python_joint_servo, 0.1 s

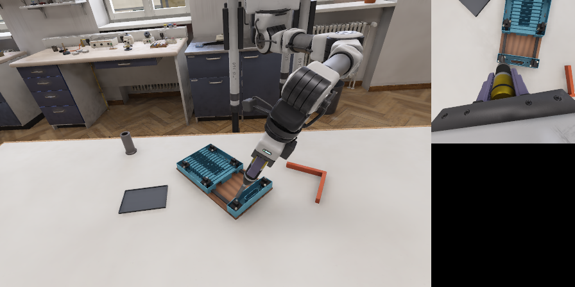R joints -30 94 88 66 65 89 78, 842 -111 196, -17 -35 -92, -91 42 0, 33. Torso joints 634. Base. Camera 1264 -155 573, -81 -9 -58, -5 100 -8
arm.servo_j([-0.528, 1.642, 1.545, 1.157, 1.127, 1.548, 1.368])
arm.gripper.move(0.033)
torso.move(0.634)
base.move(0.000, 0.000, 0.000)

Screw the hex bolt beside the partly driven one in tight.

arm.servo_j([-0.493, 1.713, 1.586, 1.210, 1.208, 1.516, 1.283])
arm.gripper.move(0.024)
